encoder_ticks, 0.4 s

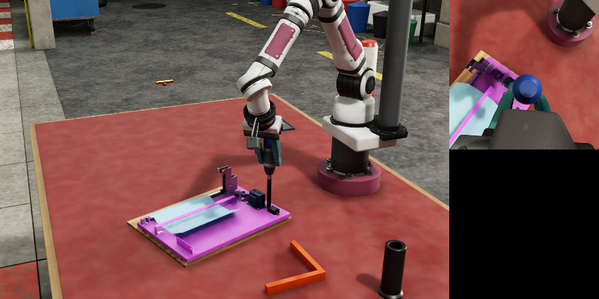R joints -27 30 102 -37 90 137, 283 97 917, -31 -35 -88, -75 66 0, 29. Camera 795 1218 1456, -31 -87 -38, -94 34 -2
1741,2389,3207,1627,3070,3607,29

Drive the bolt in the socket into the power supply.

1741,2386,3212,1628,3067,3608,0
